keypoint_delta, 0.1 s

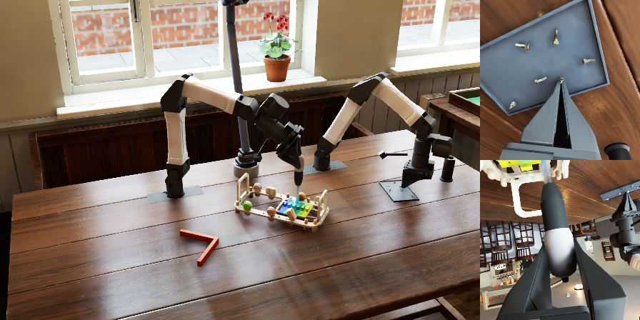R 186 768 1539, 79 57 -23, 27 1 96, 34. L 596 937 1695, 0 100 0, 45 0 89, 2. Camera 952, 0 44 90, 100 1 0

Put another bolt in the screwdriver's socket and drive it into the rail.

R500499500503500510497500490 L499499500497500497502500506
